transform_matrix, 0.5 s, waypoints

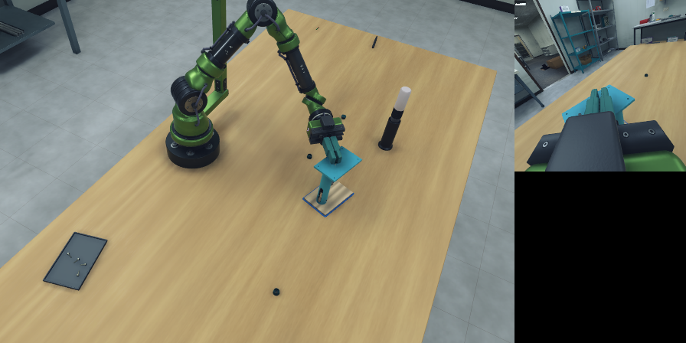R 445 46 921, 64 -76 -12, -77 -64 -5, 6. Camera 613 -773 1724, -30 61 -74, 87 48 4
matrix: 0.041 -0.765 0.642 0.445 -0.123 -0.642 -0.757 0.046 0.992 -0.048 -0.120 0.921; gripper: 0.006

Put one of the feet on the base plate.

matrix: 0.041 -0.765 0.642 0.445 -0.122 -0.642 -0.757 0.045 0.992 -0.047 -0.120 0.921; gripper: 0.021
